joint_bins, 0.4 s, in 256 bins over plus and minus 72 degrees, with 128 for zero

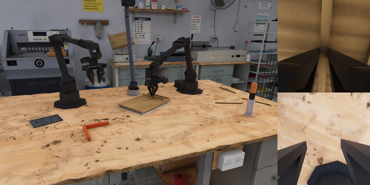R joints 36 -19 117 0 82 6, 268 -319 947, 0 0 -100, 50 -87 0, 40. L joints 71 18 101 0 61 101, 191 79 806, 0 0 -100, -50 87 0, 8. Camera 1417 -471 1230, -90 33 -29, 34 94 1

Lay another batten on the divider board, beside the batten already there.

128 128 128 128 128 128 155 128 129 128 128 127 128 0
